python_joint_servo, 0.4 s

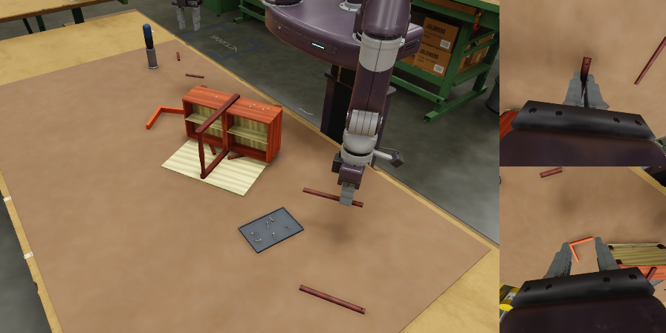R joints 54 30 7 122 0 21 -90, 255 -456 292, 0 1 -100, -58 82 0, 45. L joints 36 38 47 93 1 1 -95, 307 367 126, 1 1 -100, 86 52 1, 12. Torso joints 851. Base. Camera 906 780 802, -46 -62 -64, -80 60 0
right.servo_j([0.950, 0.528, 0.122, 2.134, 0.006, 0.359, -1.576])
right.gripper.move(0.045)
left.servo_j([0.629, 0.656, 0.828, 1.625, 0.009, 0.022, -1.661])
left.gripper.move(0.012)
torso.move(0.851)
base.move(0.000, 0.000, 0.000)

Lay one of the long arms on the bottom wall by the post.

right.servo_j([0.950, 0.523, 0.122, 2.133, 0.007, 0.366, -1.578])
left.servo_j([0.327, 0.515, 0.832, 1.709, 0.008, 0.084, -1.027])
left.gripper.move(0.007)
torso.move(0.850)
